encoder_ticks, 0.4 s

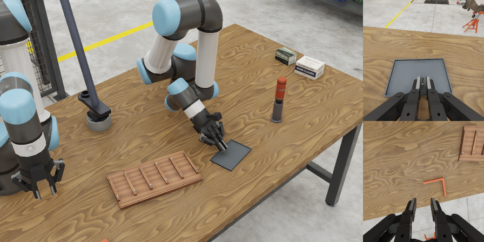R joints -19 -13 108 96 90 -3, 481 -421 301, 1 0 -100, 27 96 0, 30. L joints 14 35 152 234 108 -164, 467 256 41, 75 13 -65, 17 -99 0, 10. Camera 1312 -627 1140, -60 49 -63, 65 76 -2
1835,1903,3280,3143,3072,2014,30,2207,2447,3774,4711,3273,179,10

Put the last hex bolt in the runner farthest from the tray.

1835,1903,3280,3143,3072,2014,30,2205,2486,3764,4740,3278,183,10
